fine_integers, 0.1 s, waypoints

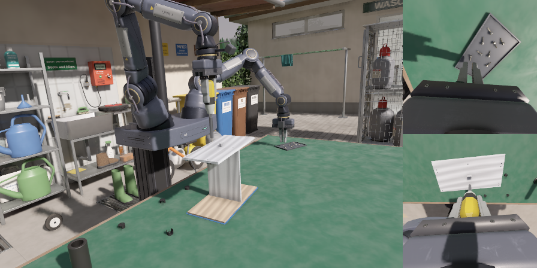R 423 -217 355, 0 0 -100, 9 -100 0, 33. L 402 479 39, 0 -3 -100, 100 5 0, 10. Base. Camera 929 -908 436, -61 76 -23, 79 61 -7
42259,-21747,35532,-31372,-1475,66,3270,40211,47885,3872,21456,22598,-336,974,0,0,0

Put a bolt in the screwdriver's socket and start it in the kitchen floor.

42400,-21764,34984,-31359,-1613,50,0,40179,47938,3918,21384,22579,-284,987,7,74,0
